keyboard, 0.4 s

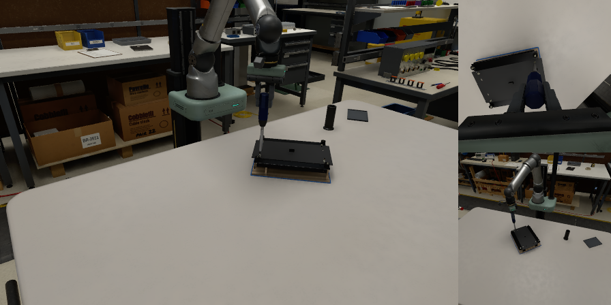R 115 333 997, -1 100 0, -96 -1 29, 29. Base. Camera 576, 0 46 89, 100 -1 0

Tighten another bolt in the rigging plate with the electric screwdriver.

> a1 f5 s5 x28
